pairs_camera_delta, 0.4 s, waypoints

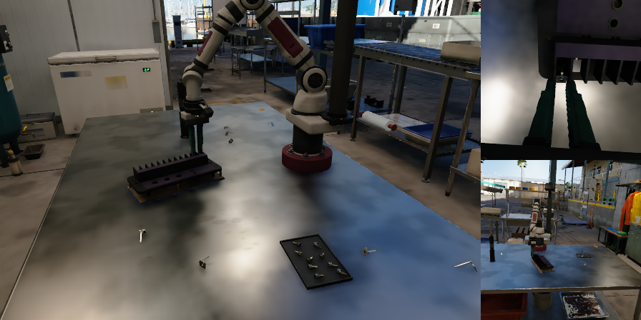R -145 -28 1118, -1 92 40, -85 21 -48, 13. Camera 480, -2 -92 -40

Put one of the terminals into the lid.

position x=+0 y=+3 z=+0 grip=-2
